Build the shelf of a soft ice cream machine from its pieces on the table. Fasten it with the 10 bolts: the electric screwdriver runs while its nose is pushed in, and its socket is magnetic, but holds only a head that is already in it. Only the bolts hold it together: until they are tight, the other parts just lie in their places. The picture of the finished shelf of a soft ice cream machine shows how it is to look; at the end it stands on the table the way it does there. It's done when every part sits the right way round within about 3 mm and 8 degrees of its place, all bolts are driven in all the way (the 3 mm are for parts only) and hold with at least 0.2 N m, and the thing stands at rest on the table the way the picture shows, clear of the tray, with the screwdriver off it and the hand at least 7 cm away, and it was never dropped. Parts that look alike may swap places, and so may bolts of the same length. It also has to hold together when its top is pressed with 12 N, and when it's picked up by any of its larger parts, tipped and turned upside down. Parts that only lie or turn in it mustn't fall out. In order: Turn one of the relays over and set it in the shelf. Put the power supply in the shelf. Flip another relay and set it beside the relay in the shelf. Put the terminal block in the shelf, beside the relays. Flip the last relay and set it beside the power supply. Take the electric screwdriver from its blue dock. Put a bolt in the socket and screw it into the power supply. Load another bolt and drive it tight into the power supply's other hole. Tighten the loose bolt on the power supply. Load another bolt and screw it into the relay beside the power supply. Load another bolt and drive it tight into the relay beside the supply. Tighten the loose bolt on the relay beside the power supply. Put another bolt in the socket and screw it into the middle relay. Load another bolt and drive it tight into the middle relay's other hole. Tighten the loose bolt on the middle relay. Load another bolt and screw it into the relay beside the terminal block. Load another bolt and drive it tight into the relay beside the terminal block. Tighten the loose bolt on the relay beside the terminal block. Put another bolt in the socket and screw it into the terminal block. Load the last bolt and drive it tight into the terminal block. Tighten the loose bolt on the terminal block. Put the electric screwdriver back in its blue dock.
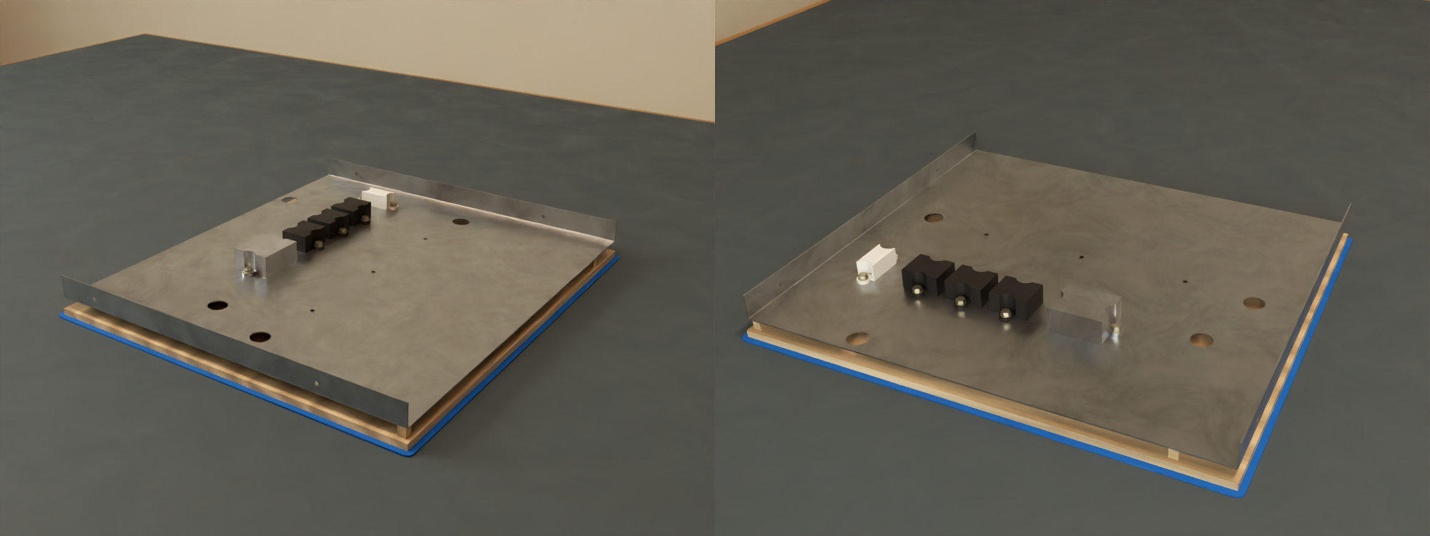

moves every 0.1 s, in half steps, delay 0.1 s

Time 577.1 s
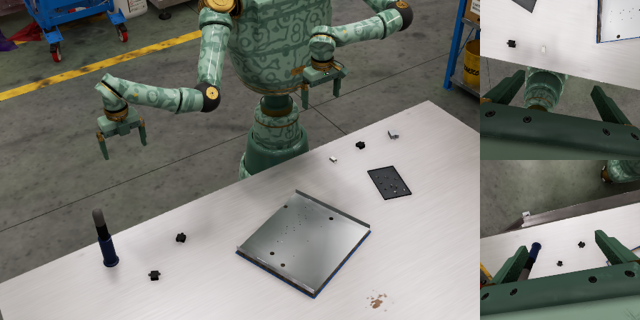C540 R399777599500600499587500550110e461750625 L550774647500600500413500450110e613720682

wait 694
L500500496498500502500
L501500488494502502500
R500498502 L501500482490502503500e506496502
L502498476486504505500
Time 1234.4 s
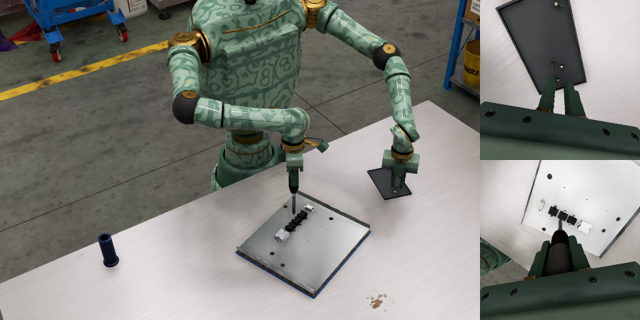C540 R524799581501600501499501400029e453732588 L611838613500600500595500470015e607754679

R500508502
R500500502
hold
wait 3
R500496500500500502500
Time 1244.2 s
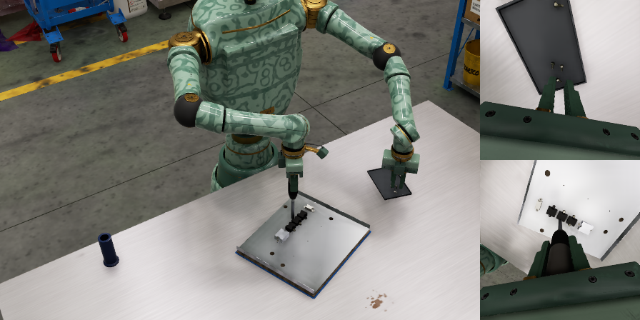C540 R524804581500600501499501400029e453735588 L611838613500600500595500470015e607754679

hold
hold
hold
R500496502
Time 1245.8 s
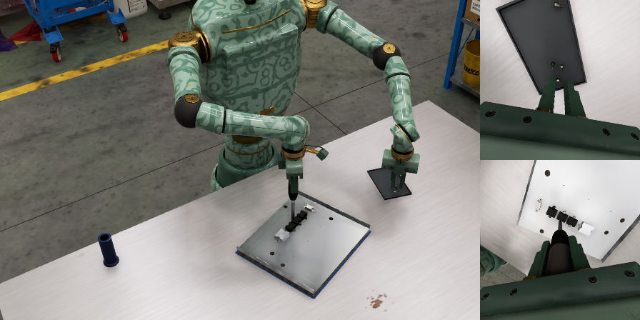C540 R524805581500600501499501400029e454736588 L611838613500600500595500470015e607754679

hold
hold
hold
hold
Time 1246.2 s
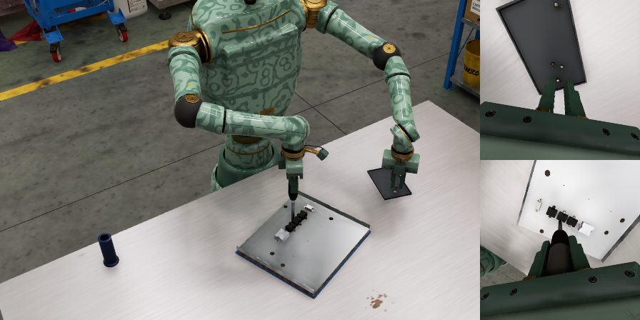C540 R524805581500600501499501400029e454736588 L611838613500600500595500470015e607754679

hold
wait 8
R500504502
R500506502
R500508500
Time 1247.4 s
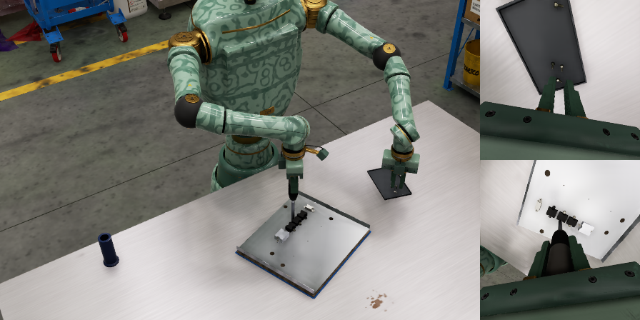C540 R524805581500600500499500400029e454736588 L611838613500600500595500470015e607754679

R498508500
hold
R498508502
hold
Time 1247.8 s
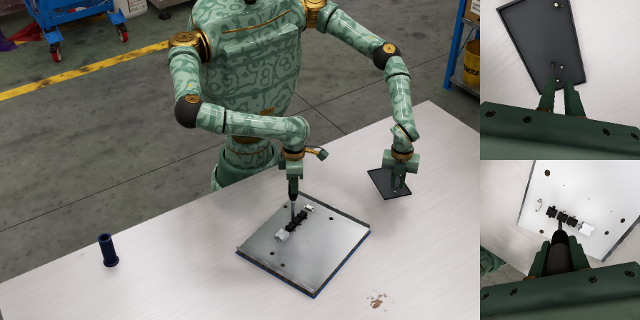C540 R524806581500600501499501400029e454736588 L611838613500600500595500470015e607754679

R500508500
R500510500
hold
hold
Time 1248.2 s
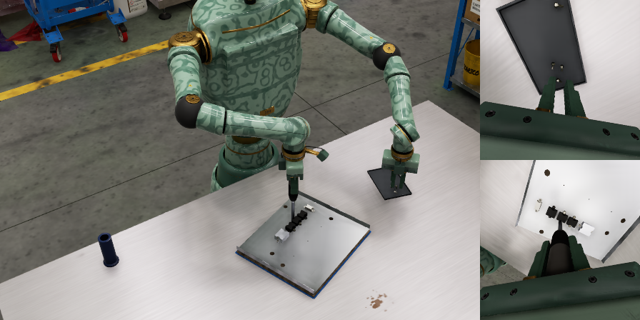C540 R524806581500600501499501400029e454736588 L611838613500600500595500470015e607754679

hold
hold
R498510502
hold
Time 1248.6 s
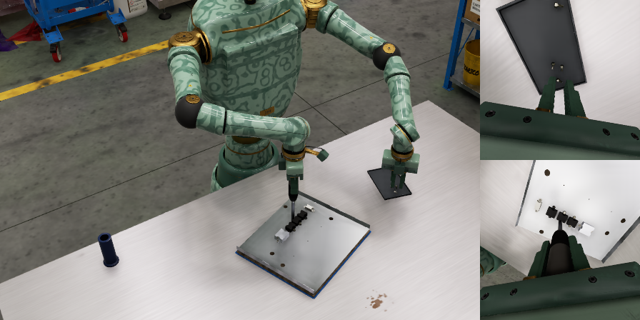C540 R524806581500600501499501400029e454736588 L611838613500600500595500470015e607754679

hold
hold
R500510500
hold
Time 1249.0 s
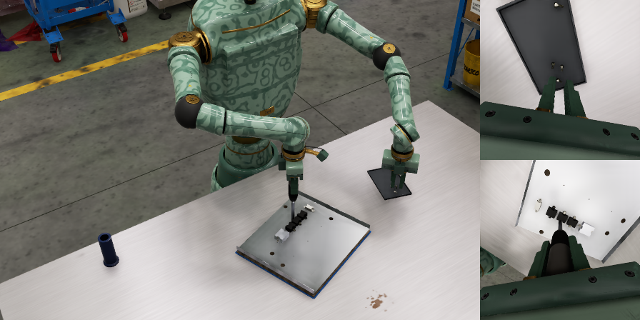C540 R524806581500600500499500400029e454737588 L611838613500600500595500470015e607754679

hold
hold
hold
R498510500
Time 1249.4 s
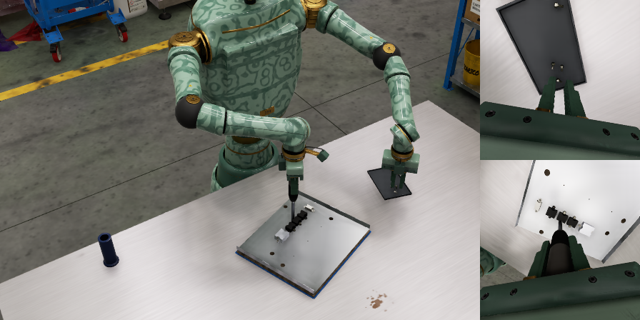C540 R524806581500600501499501400029e454737588 L611838613500600500595500470015e607754679

hold
hold
hold
hold
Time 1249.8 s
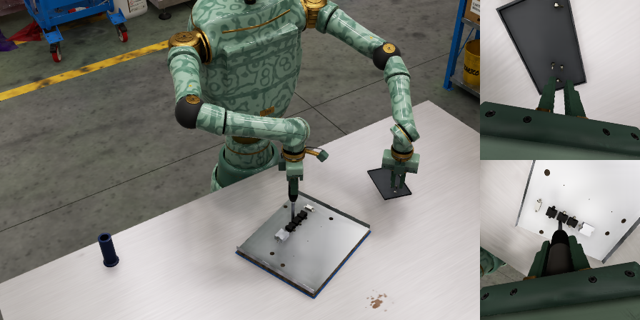C540 R524807581500600501499501400029e454737588 L611838613500600500595500470015e607754679

hold
R498510502
hold
hold
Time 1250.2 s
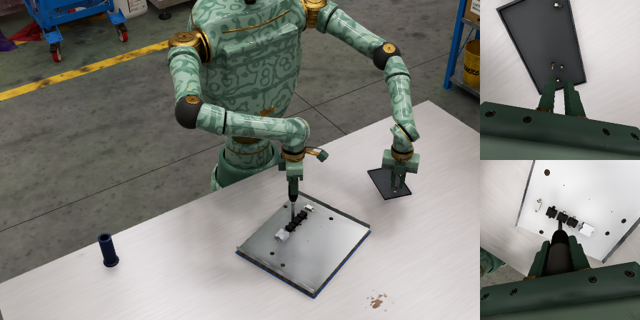C540 R524807581500600500499500400029e454737588 L611838613500600500595500470015e607754679

R500510500
hold
hold
hold
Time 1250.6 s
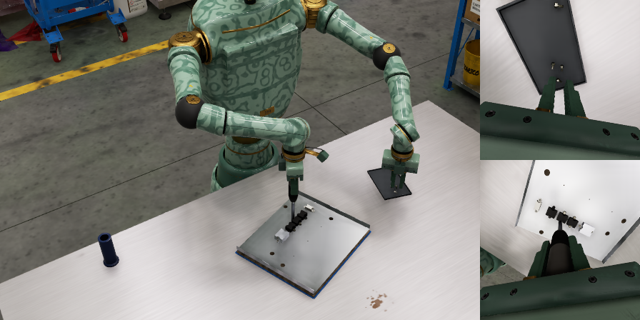C540 R524807581500600500499500400029e454737588 L611838613500600500595500470015e607754679

hold
Re500492500
hold
hold
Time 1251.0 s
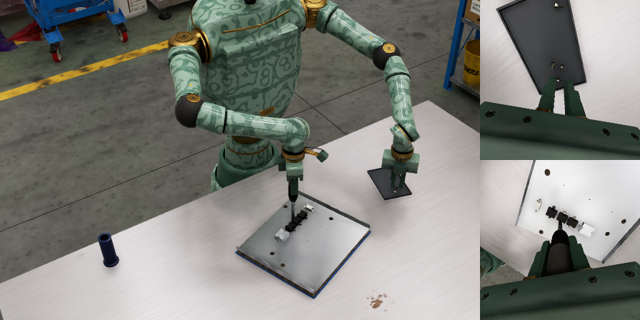C540 R524807581500600501499501400029e454736588 L611838613500600500595500470015e607754679

hold
R498510500
hold
hold
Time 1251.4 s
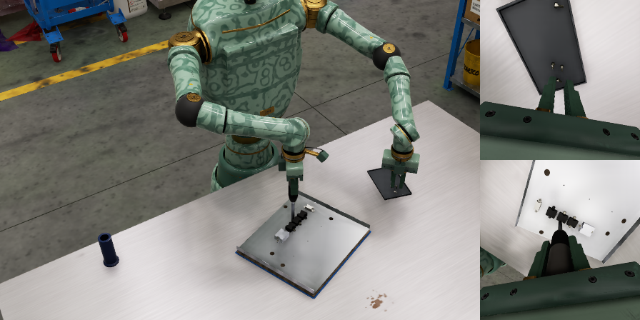C540 R524807581500600501499501400029e454735588 L611838613500600500595500470015e607754679

hold
hold
hold
hold
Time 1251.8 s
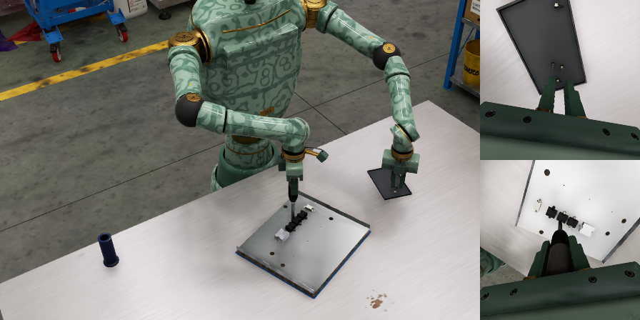C540 R524807581500600501499501400029e454735588 L611838613500600500595500470015e607754679

hold
hold
hold
hold
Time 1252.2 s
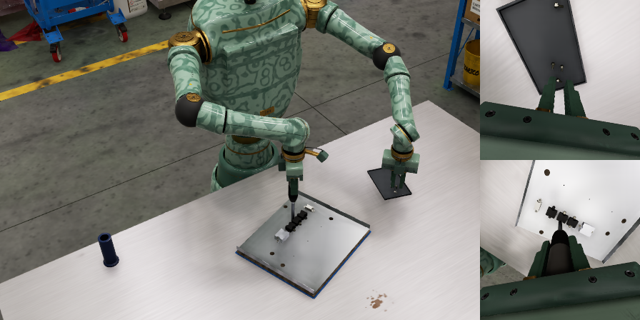C540 R524807581500600501499501400029e454735588 L611838613500600500595500470015e607754679

hold
hold
hold
hold
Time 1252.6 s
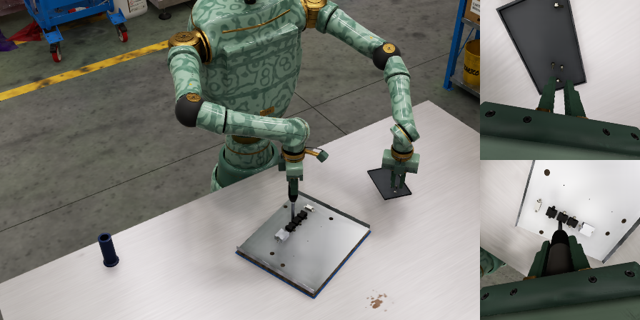C540 R524807581500600501499501400029e454735588 L611838613500600500595500470015e607754679

hold
hold
hold
hold
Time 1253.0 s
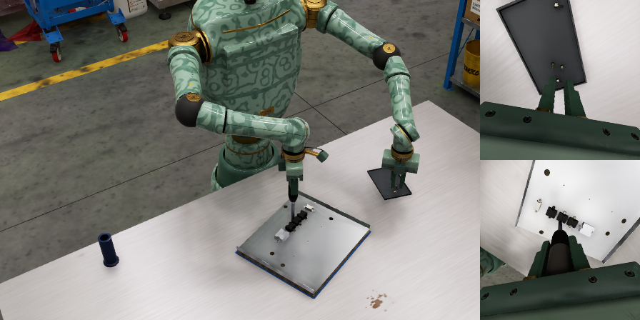C540 R524807581500600501499501400029e454735588 L611838613500600500595500470015e607754679

hold
hold
hold
hold
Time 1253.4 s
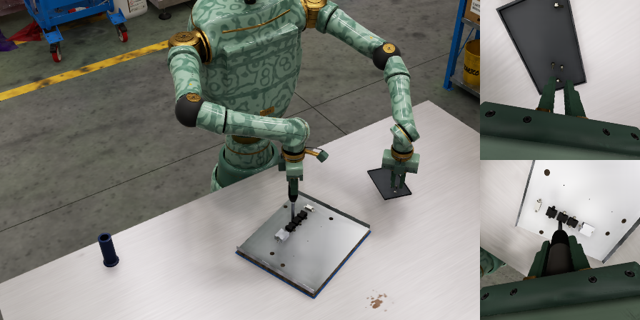C540 R524807581500600501499501400029e454735588 L611838613500600500595500470015e607754679

hold
hold
hold
hold
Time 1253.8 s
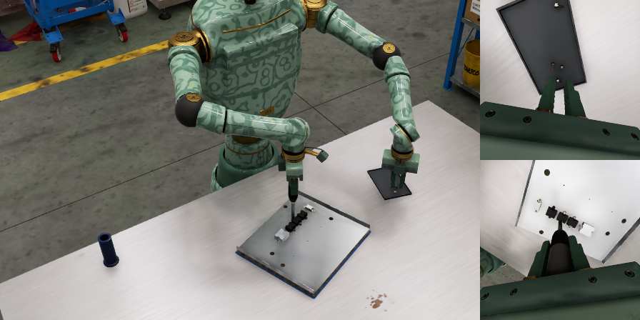C540 R524807581500600501499501400029e454735588 L611838613500600500595500470015e607754679

hold
hold
hold
hold
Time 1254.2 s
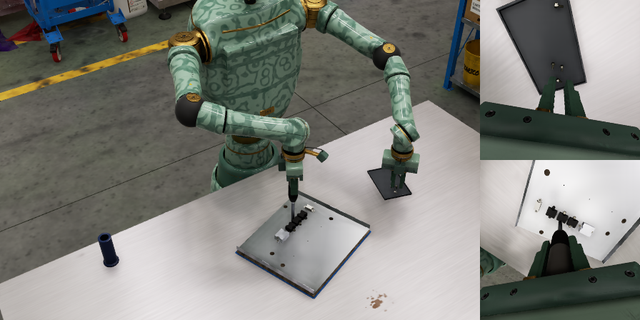C540 R524807581500600501499501400029e454735588 L611838613500600500595500470015e607754679

hold
hold
hold
hold
